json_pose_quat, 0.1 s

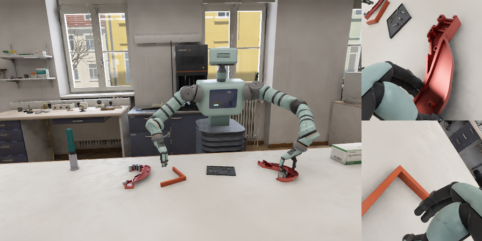R 491 -409 61, 1 -4 -100, 95 31 0, 29, tips 12 19 104, 18 60 105, 3 61 105. L 559 221 22, 0 12 -99, 4 99 12, 37, tips 15 -16 105, 17 -67 105, 3 -64 105. Base. Camera 1517 -369 515, -97 5 -22, 6 100 -3
{"right": {"position": [0.491, -0.409, 0.061], "rotation": [0.015, 0.587, 0.810, -0.013], "gripper": 0.029, "thumb": [0.012, 0.019, 0.104], "index": [0.018, 0.060, 0.105], "middle": [0.003, 0.061, 0.105]}, "left": {"position": [0.559, 0.221, 0.022], "rotation": [0.001, -0.020, -0.998, -0.058], "gripper": 0.037, "thumb": [0.015, -0.016, 0.105], "index": [0.017, -0.067, 0.105], "middle": [0.003, -0.064, 0.105]}, "base": [0.000, 0.000, 0.000]}

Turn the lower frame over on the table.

{"right": {"rotation": [0.015, 0.586, 0.810, -0.013], "thumb": [0.013, 0.018, 0.104]}, "left": {"position": [0.555, 0.217, 0.023], "rotation": [-0.003, -0.098, -0.993, -0.058], "gripper": 0.022, "thumb": [0.013, -0.048, 0.094], "index": [0.017, -0.044, 0.100], "middle": [0.003, -0.056, 0.102]}}
